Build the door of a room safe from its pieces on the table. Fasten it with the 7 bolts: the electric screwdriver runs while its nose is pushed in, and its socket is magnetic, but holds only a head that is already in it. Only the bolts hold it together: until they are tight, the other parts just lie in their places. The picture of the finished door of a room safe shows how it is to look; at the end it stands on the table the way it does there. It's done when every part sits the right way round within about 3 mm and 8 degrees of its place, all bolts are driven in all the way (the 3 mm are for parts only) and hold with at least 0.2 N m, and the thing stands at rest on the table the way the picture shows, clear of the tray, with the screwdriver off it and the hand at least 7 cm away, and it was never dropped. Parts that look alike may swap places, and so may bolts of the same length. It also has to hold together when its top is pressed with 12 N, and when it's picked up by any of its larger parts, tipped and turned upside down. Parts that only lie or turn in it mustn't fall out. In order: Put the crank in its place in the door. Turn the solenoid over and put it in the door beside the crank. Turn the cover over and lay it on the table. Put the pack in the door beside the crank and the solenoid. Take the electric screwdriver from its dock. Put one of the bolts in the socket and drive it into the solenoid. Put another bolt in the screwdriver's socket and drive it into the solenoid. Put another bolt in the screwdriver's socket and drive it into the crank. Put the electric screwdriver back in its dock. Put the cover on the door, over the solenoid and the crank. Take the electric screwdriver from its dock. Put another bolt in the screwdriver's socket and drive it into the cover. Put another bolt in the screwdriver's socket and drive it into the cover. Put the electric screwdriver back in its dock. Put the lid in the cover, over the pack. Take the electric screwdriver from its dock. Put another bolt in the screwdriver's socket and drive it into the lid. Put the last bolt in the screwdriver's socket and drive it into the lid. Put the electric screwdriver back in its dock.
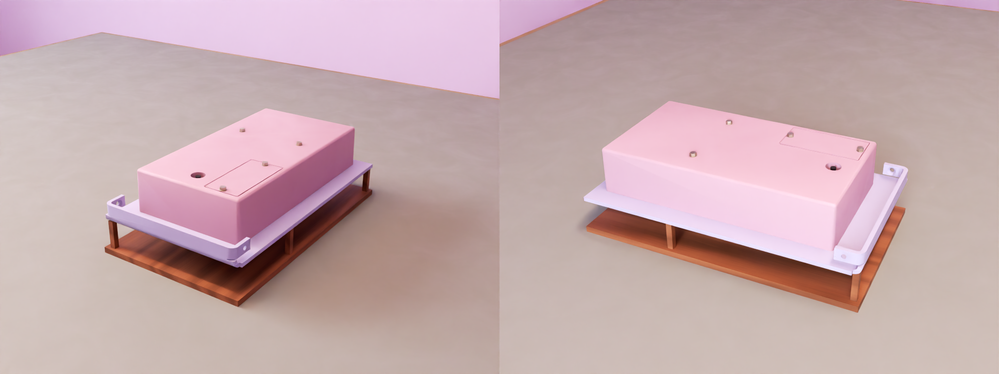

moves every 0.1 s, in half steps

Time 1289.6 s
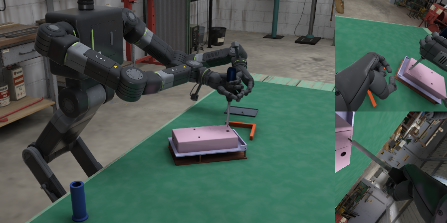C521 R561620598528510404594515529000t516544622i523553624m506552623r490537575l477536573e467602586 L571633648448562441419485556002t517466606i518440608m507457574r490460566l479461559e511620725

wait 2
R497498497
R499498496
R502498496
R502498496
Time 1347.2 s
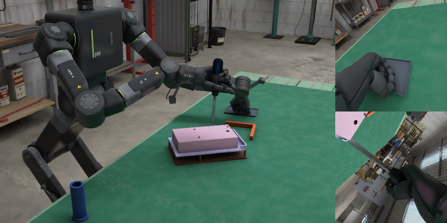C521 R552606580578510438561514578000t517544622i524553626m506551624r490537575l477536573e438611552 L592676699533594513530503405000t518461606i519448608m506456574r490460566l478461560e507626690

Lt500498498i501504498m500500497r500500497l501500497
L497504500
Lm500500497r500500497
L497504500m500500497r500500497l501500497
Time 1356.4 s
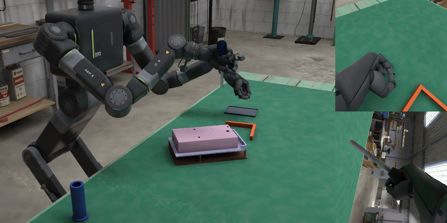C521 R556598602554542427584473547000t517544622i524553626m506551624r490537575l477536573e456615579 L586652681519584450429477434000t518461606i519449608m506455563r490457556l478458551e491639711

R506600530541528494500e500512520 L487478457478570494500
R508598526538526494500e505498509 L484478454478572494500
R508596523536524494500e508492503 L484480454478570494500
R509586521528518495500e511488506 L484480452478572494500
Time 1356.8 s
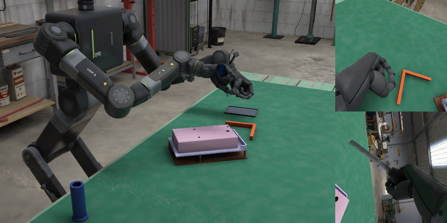C521 R558619607544558431589460523000t517544622i524553626m506551624r490537575l477536573e457616582 L583649672495576435406474478000t518461606i519449608m506455563r490457556l478458551e493637719

R512572521520512498500e514488512 L486482450478572494500t502486491
R512548521513506499500e514488514 L484482449478570494500
R508530520e514488514 L481484446478570494500i503513490
R505512514 L474486441479568495500
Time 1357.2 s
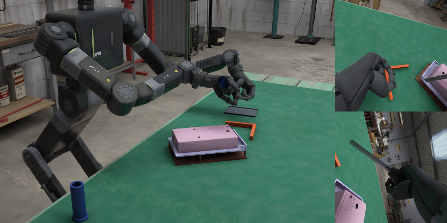C521 R561629611542562434589458517000t517544622i524553626m506551624r490537575l477536573e459614584 L579646661465567434406479528000t518461607i519449608m506455563r490457556l478458551e500631719

R500502506 L472490439480562494500
L467498443486548494500
L466506450490530496500
L468508464496514498500
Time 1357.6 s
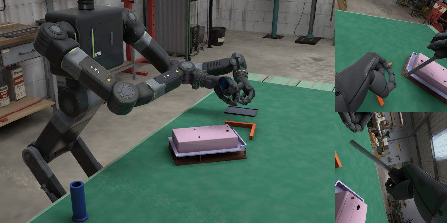C521 R561629612542562434589458517000t517544622i524553626m506551624r490537575l477536573e459614585 L573646651449563441418485555000t518461606i519449608m506455563r490457556l478458551e506628713

L475506471
L483502480
hold
hold
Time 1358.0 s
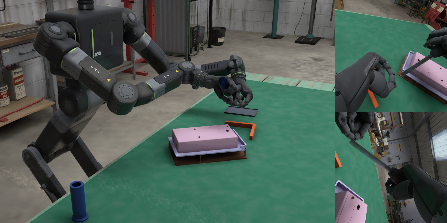C521 R561629612542562434589458517000t517544622i524553626m506551624r490537575l477536573e459614585 L571647647448563442419485556000t518461606i519449608m506455563r490457556l478458551e504629711

hold
hold
hold
hold
hold
R497496500
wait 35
R497494500501502499500e507492502 Li503513491
R497494503502506496500e510488502
R497494503500508494500
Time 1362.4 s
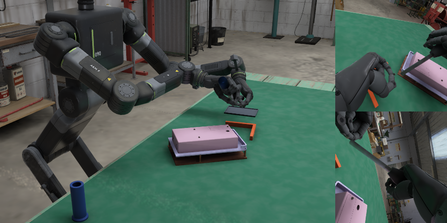C521 R561629612542562433589457515000t517544622i524553626m506551624r490537575l477536573e460613585 L571647648448563441419485556000t518461607i519449608m506455563r490457556l478458551e504629711

R497496503500508494500e510490504
R499494501500504494500 Lt502486490
hold
hold
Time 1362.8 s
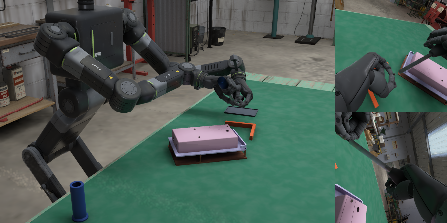C521 R561629612542560432588453513000t517544622i524553626m506551624r490537575l477536573e461612585 L571647648448563442419485556000t518461606i519449608m506455563r490457556l478458551e504630711

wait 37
L497496497
L497494494
hold
L497494497
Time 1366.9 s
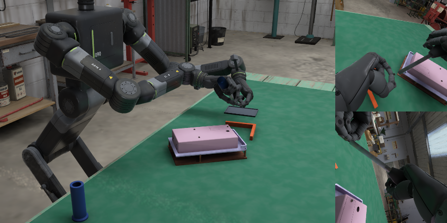C521 R561629612542560432588453513000t517544622i524553626m506551624r490537575l477536573e461612585 L571647647448563442419485556000t518461606i519449608m506455563r490457556l478458551e505630711

hold
L497494500
hold
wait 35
L496496501
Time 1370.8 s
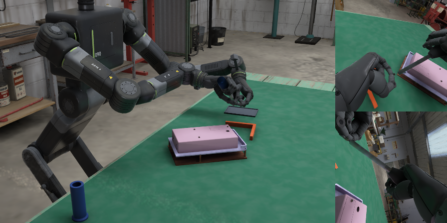C521 R561629612542560432588453513000t517544622i524553626m506551624r490537575l477536573e461612585 L571646647448563441419485556000t518461606i519449608m506455563r490457556l478458551e505629711

L493494501
L491494503
hold
hold
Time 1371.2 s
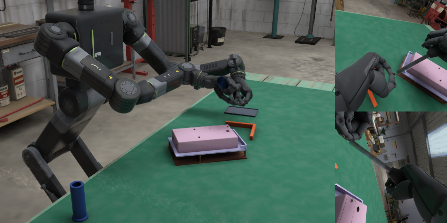C521 R561629612542560432588453513000t517544622i524553626m506551624r490537575l477536573e461612585 L570646647448563442419485556000t518461606i519449608m506455563r490457556l478458551e504630711

hold
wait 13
Lt501485490
hold
hold
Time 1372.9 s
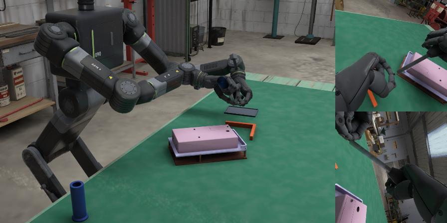C521 R561629612542560432588453513000t517544622i524553626m506551624r490537575l477536573e461612585 L570646647448563441419485556000t518461607i519449608m506455563r490457556l478458551e504630711

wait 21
L499496496
L500496492
L499494490
L496494490
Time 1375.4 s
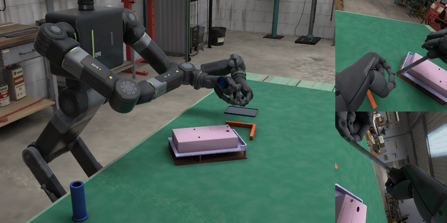C521 R561629612542560432588453513000t517544622i524553626m506551624r490537575l477536573e461612585 L570646646448562442419485556000t518461607i519449608m506455563r490457556l478458551e505630711

L495492491
L494492494
L494494497
L496496498
hold
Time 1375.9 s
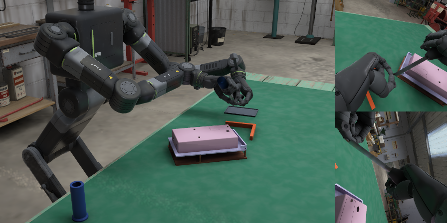C521 R561629612542560432588453513000t517544622i524553626m506551624r490537575l477536573e461612585 L570645645448563442419485556000t518461607i519449608m506455563r490457556l478458551e504630710

hold
Ri498494498
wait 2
L497494497
L496494496t502485489
hold
R496498501
hold
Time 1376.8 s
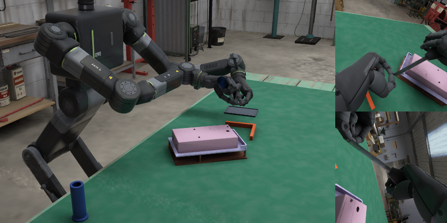C521 R561629612542560432587453513000t517544622i523553626m506551624r490537575l477536573e461612585 L570645645448563442419485556000t518461606i519449608m506455563r490457556l478458551e504630710

hold
Rt501506498
hold
L494494497
L493490496
L494488494
Rt500505498 L493488493
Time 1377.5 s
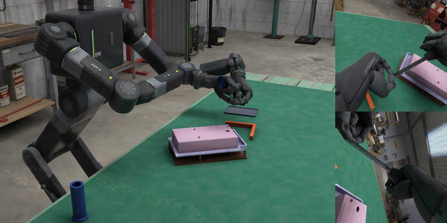C521 R561628612542560432587453512000t516544623i523553626m506551624r490537575l477536573e461612585 L569644645448563442419485556000t517461606i519449608m506455563r490457556l478458551e504630710

L493490493
L492490491
Ri499493498m500497499
L493492493
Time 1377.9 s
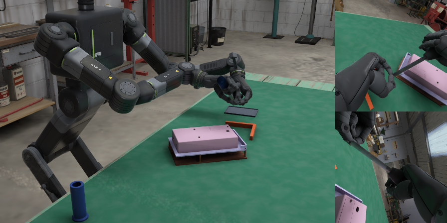C521 R561628612542561433587453512000t516544622i524552626m506550624r490537575l477536573e461612584 L569644644448563442419485556000t517461606i519449608m506455563r490457556l478458551e504630710

hold
Ri498494497
hold
hold
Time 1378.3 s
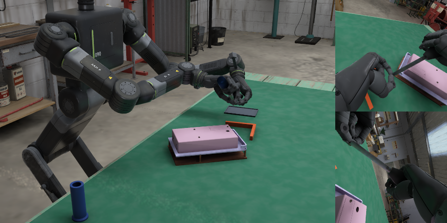C521 R561628612542561433587453512000t516544623i524552625m506550624r490537575l477536573e461612584 L569644644448563442419485556000t517461606i519449608m506455563r490457556l478458551e504630710

hold
L496490493
L497488491
L496486490
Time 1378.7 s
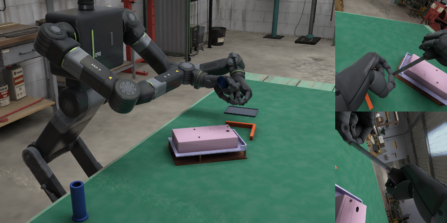C521 R561628611542561432587453512000t516544623i523552625m506550624r490537575l477536573e461612584 L569643644448563442419485556000t517461606i519449608m506455563r490457556l478458551e504630710

L493486490
Li503512491
hold
hold
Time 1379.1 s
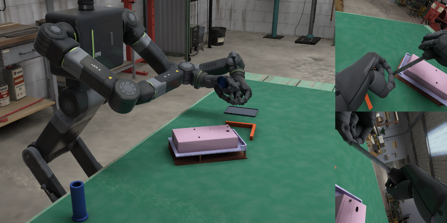C521 R561628611542561432587453512000t516544623i524552625m506550624r490537575l477536572e461612584 L568643644448563442418485556000t517461606i519449608m506455563r490457556l478458551e504630710

hold
hold
Li503512492
L496490493499498501500
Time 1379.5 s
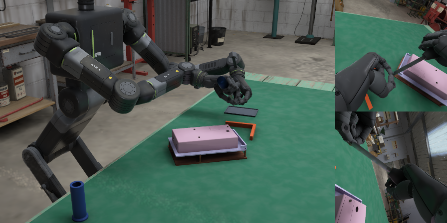C521 R561628611542561432587453512000t516544623i523552625m506550624r490537575l477536572e461612584 L568643644448563442418485556000t517461606i519449608m506455563r490457556l478458551e504630710

L496492493498496504500
L496492493497494506500
L496490493498494507500t504485489
L496490493497494506500
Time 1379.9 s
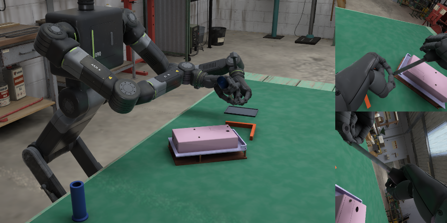C521 R561628611542561432587453512000t516544623i523552625m506550624r490537575l477536572e461612584 L568643644448560439417481553000t517461606i519449608m506455563r490457556l478458551e503631710

L499490493498496504500
L497490494498496504500
hold
L496490493
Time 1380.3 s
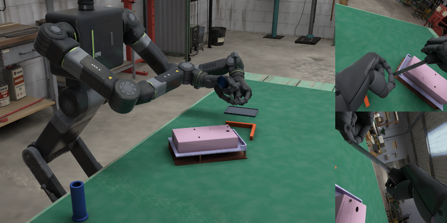C521 R561628611542561432587453512000t516544623i523552625m506550624r490537575l477536572e461612584 L569643644448558438416479551000t517461606i519449608m506455563r490457556l478458551e503631710

hold
hold
hold
hold
